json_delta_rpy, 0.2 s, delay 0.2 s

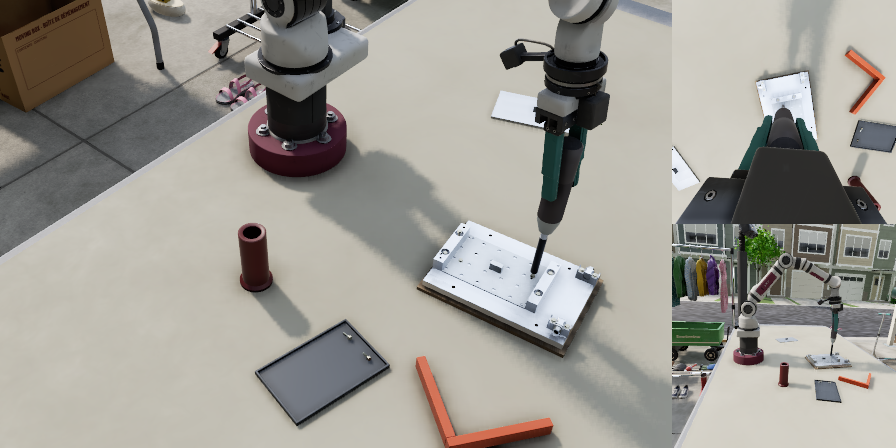R 478 -35 201, 14 -3 -99, -17 -98 0, 33. Camera 716 -785 821, -45 57 -69, 77 63 1

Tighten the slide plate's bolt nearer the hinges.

{"arm": {"position": {"x": 0.1, "y": 0.1, "z": -2.8}, "grip": 0.00}}
